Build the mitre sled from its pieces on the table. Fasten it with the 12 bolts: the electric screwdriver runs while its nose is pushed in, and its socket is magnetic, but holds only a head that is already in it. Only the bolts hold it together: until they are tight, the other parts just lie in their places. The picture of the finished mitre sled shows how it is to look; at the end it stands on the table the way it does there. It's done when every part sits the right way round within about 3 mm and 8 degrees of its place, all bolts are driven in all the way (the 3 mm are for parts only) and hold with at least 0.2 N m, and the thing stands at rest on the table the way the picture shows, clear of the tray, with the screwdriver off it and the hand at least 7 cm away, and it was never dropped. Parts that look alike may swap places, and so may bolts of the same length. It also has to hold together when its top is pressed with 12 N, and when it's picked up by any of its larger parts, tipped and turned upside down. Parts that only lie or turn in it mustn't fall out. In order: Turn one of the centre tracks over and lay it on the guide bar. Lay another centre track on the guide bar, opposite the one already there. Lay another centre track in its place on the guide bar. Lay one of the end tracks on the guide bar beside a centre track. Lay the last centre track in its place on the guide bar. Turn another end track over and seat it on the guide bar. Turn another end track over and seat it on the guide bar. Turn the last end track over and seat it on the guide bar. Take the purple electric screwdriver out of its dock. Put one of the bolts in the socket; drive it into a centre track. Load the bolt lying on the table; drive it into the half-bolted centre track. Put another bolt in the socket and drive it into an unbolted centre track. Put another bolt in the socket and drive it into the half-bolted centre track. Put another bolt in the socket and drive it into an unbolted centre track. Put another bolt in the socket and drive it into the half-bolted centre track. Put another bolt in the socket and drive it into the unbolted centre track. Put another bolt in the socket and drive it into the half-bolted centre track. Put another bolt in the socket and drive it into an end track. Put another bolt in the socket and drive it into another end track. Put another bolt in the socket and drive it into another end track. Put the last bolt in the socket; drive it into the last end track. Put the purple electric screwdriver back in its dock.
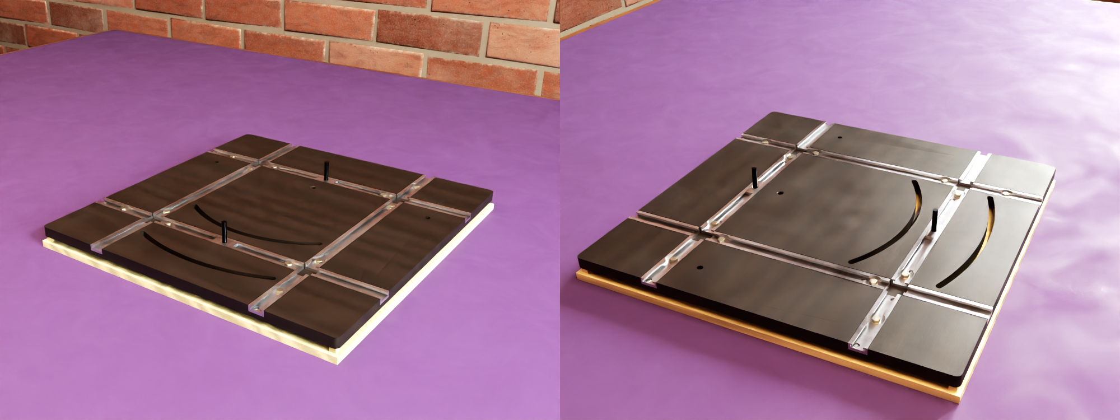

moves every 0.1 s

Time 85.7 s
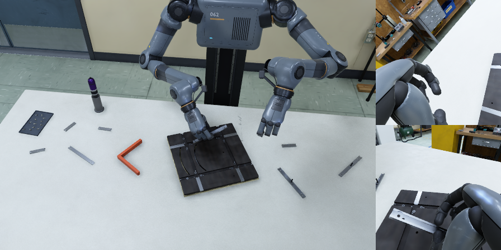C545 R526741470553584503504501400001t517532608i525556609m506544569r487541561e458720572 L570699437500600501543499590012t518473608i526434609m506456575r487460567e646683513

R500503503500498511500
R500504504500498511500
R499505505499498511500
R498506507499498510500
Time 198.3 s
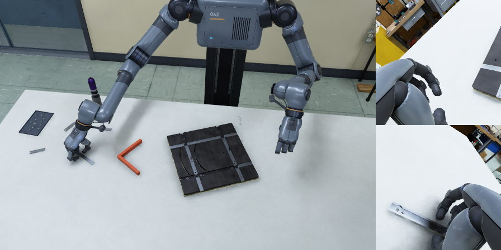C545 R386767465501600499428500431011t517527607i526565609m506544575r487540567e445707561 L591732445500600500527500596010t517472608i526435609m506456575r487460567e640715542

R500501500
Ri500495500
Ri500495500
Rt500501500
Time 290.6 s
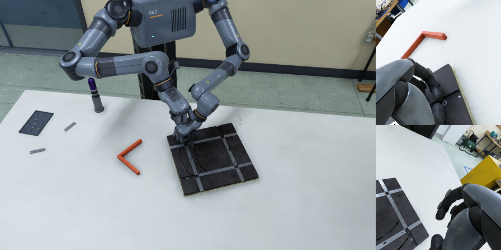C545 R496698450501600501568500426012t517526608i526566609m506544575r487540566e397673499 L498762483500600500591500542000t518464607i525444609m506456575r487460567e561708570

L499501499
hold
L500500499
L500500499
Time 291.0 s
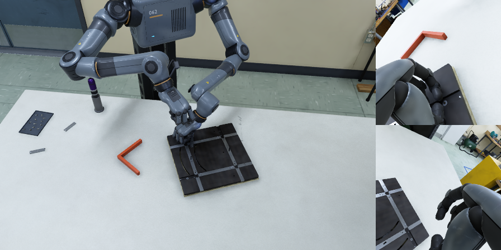C545 R496698450501600501568500426012t517526608i526566609m506544575r487540566e397673499 L498762482500600500591500542000t518464607i525444609m506456575r487460567e561708570

L500500499
L500500499
L500500498
hold
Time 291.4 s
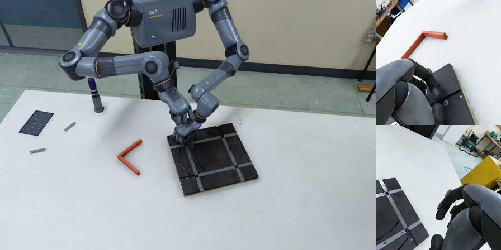C545 R496698450501600501568500426012t517526608i526566609m506544575r487540566e397673499 L498762482500600500591500542000t518464607i525444609m506456575r487460567e561708569

hold
hold
L500501501
L501501502
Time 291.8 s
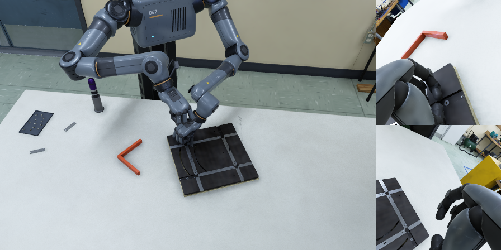C545 R496698450501600501568500426012t517526608i526566609m506544575r487540566e397673499 L498763482500600500591500542000t518464607i525444609m506456575r487460567e561708569

hold
Lt500506500i501494500
L500501500t500510502i501491501
Lt500510502
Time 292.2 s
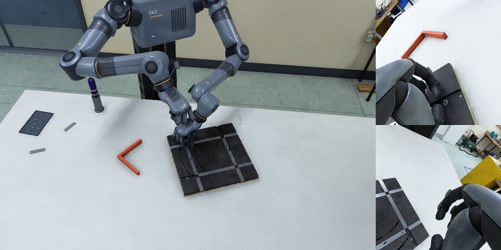C545 R496698450501600501568500426012t517526608i526566609m506544575r487540566e397673499 L498763482500600500591500542003t518467607i525440608m506456575r487460567e561708569

Lt499508501
Lt499506500
Li500499500
Lt500502500i500499500
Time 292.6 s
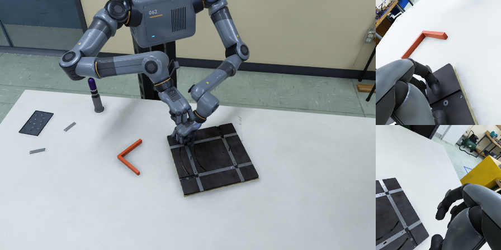C545 R496698450501600501568500426012t517526608i526566609m506544575r487540566e397673499 L498763482500600500591500542013t517475608i526435609m506456575r487460567e561708569

Li500500499
Lt501498500i500502500m500500498r500500499
Lm500500497r500500497
hold
Lm500500498e496504502
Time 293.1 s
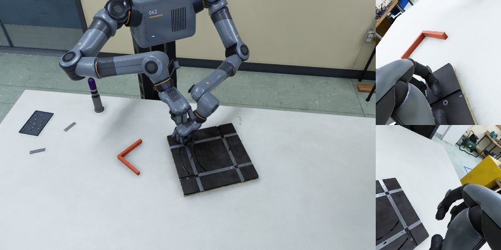C545 R496698450501600501568500426012t517526608i526566609m506544575r487540566e397673499 L498763482500600500591500542011t518474607i525437609m506456572r487460564e561708569

Lt500499500m500500498r500500498
Lt500499500
hold
hold
Li500499500m500500501r500500501
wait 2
Lm500500501r500500501
Lm500500501r500500501
hold
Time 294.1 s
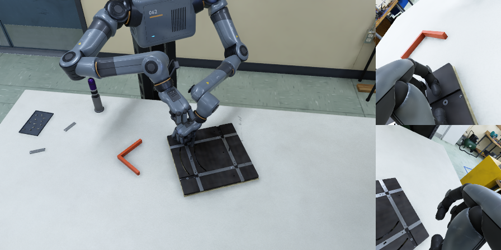C545 R496698450501600501568500426012t517526608i526566609m506544575r487540566e397673499 L498763482500600500591500542009t518472607i525436608m506456572r487460564e560709570

hold
Lt500499500m500500499r500500499
hold
hold
Lt499500500
L500500500
hold
Lt500501500m500500501r500500501
Lt500501501
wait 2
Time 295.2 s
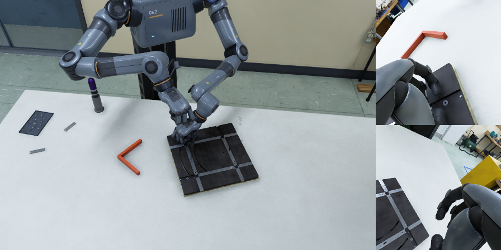C545 R496698450501600501568500426012t517526608i526566609m506544575r487540566e397673499 L498763482500600500591500542009t517472607i525436608m506456572r487460564e560709570

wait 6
Lm500500501r500500501
hold
hold
hold
hold
hold
Lt500501500m500500501
hold
hold
Lt500499500
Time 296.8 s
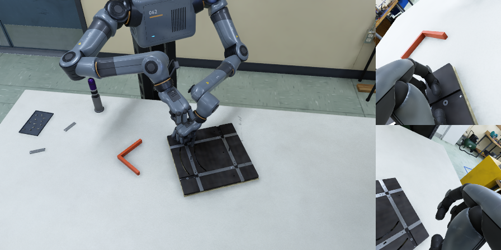C545 R496698450501600501568500426012t517526608i526566609m506544575r487540566e397673499 L498763482500600500591500542010t517473607i525436608m506456574r487460565e560709570

Li500501500m500500498r500500499
hold
Lm500500497r500500498
hold
Li500499500m500500499
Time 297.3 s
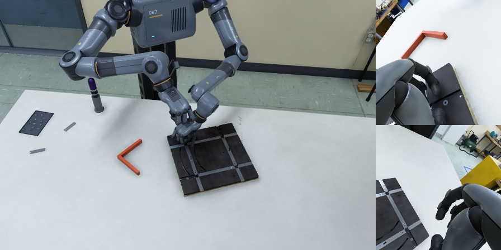C545 R496698450501600501568500426012t517526608i526566609m506544575r487540566e397673499 L498763482500600500591500542009t517472607i525436608m506456572r487460563e560709570

Lm500500501
Lt500501500r500500501
hold
Lm500500501r500500502
Lr500500501
Lt500499500
Lt500500501i500499500m500500501r500500501
Lt500501501i500498501m500500502
Lm500500502r500500502
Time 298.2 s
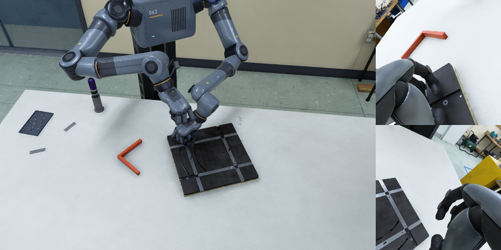C545 R496698450501600501568500426012t517526608i526566609m506544575r487540566e397673499 L498763482500600500591500542010t517472607i526436608m506456573r487460565e560709570

L500499500
L500497500i500498500
L500493500
L500487500
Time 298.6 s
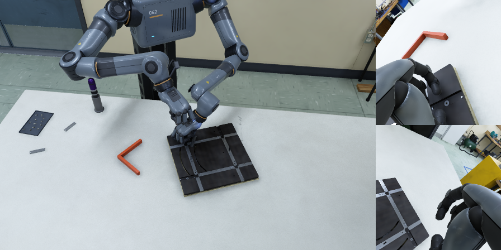C545 R496698450501600501568500426012t517526608i526566609m506544575r487540566e397673499 L498760482500600500591500542012t517473608i526434609m506456575r487460567e561708570

L500485501
L500488501
L500492500i500501500
hold
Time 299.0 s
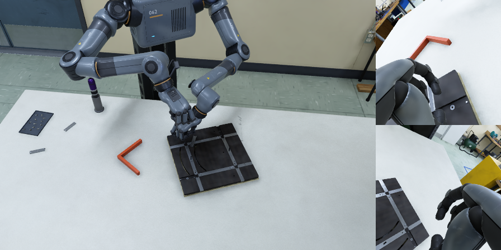C545 R496698450501600501568500426012t517526608i526566609m506544575r487540566e397673499 L498756482500600500591500542012t517473608i526433609m506456575r487460567e561708569

hold
hold
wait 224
L500499500
L500498500
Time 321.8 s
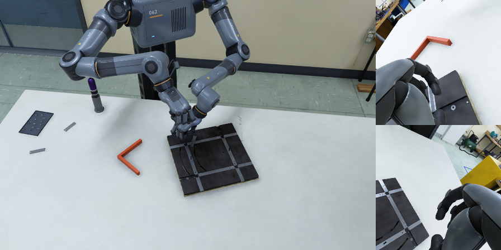C545 R496698450501600501568500426012t517526608i526566609m506544575r487540566e397673499 L498756482500600500591500542012t517474608i526434609m506456575r487460567e561708569

L500497500500501500500
L502496499500504500500
L503496498500508500500
L505496497500513500500
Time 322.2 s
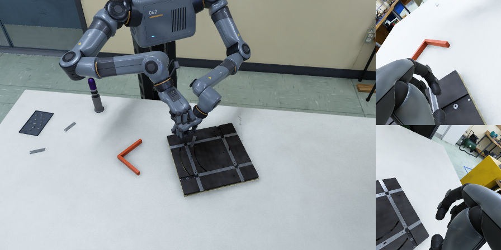C545 R496698450501600501568500426012t517526608i526566609m506544575r487540566e397673499 L499754482500600500594500534012t517474608i526434609m506456575r487460567e562706568

L507496496501518500500
L510496493501520500500
L512496491500521500500
L513498492500518500500
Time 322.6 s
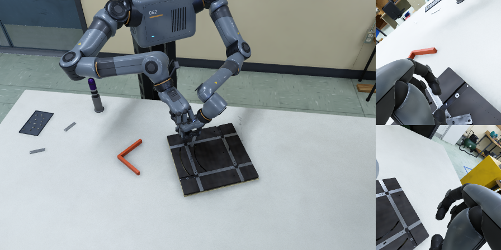C545 R496698450501600501568500426012t517526608i526566609m506544575r487540566e397673499 L504753478500600500600500504012t517474608i526434609m506456575r487460567e560700560

L512501494500514500500
L509503496500509500500
L505503497500505500500
L503504498
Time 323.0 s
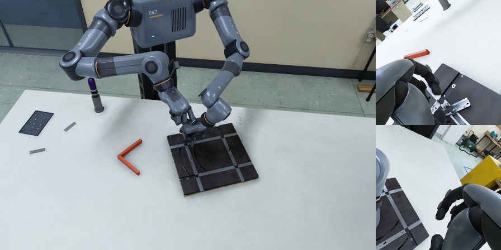C545 R496698450501600501568500426012t517526608i526566609m506544575r487540566e397673499 L507754477500600500600500492012t517474608i526434609m506456575r487460567e557696555

L501503499
L500502500500500499500
L500501500
hold
hold
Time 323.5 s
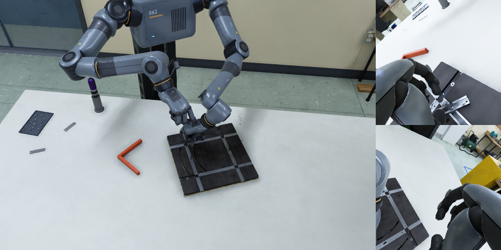C545 R496698450501600501568500426012t517526608i526566609m506544575r487540566e397673499 L507755477501600501600499492012t517474608i526434609m506456575r487460567e557696554

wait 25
L500501500
L500502500
L499504500
L499505500
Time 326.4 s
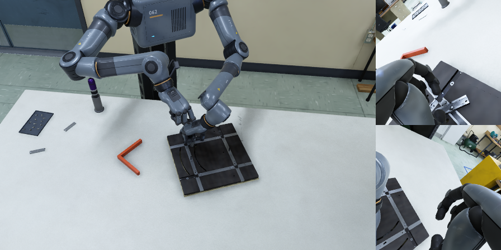C545 R496698450501600501568500426012t517526608i526566609m506544575r487540566e397673499 L507756476501600501600499492012t517474608i526434609m506456575r487460567e556697554

L500505500
L500505500
L500505500
L500505500
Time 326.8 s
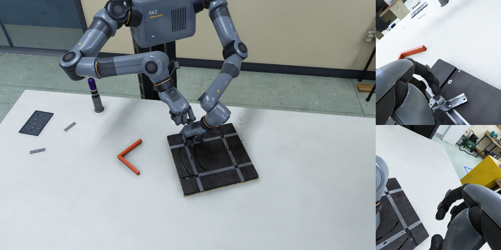C545 R496698450501600501568500426012t517526608i526566609m506544575r487540566e397673499 L507758476501600501600499492012t517474608i526434609m506456575r487460567e555697554

L500505500
L500505500
L500505500
L500505501
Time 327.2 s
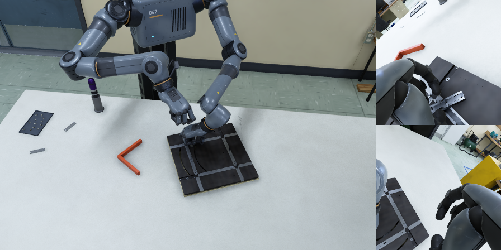C545 R496698450501600501568500426012t517526608i526566609m506544575r487540566e397673499 L507761476501600501600499492012t517474608i526434609m506456575r487460567e555697554

L500505501
L500505500
L500506500
L500506500
